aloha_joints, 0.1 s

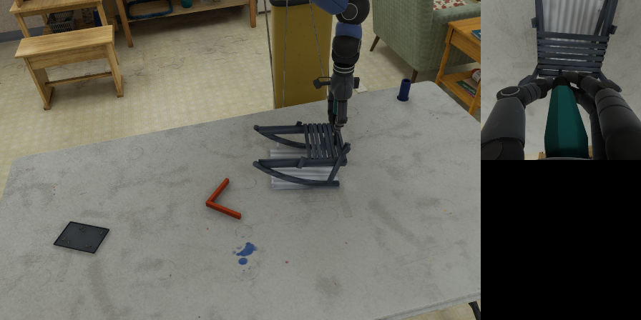R joints 99 28 -124 83 -63 12 -21, 868 -225 231, -2 0 -100, -97 25 2, 17, tips 0 -23 176, 15 16 177, -15 18 177. Torso joints 875. Base. Camera 1865 -703 1038, -74 11 -66, 21 97 -7
[1.732, 0.488, -2.159, 1.445, -1.098, 0.218, -0.361, 0.11, 0.000, -0.023, 0.176, 0.015, 0.016, 0.177, -0.015, 0.018, 0.177, 0.875, 0.000, 0.000, 0.000]

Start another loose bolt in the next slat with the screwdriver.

[1.731, 0.488, -2.160, 1.444, -1.097, 0.217, -0.361, 0.02, 0.000, -0.003, 0.168, 0.015, 0.001, 0.171, -0.015, 0.001, 0.171, 0.875, 0.000, 0.000, 0.000]
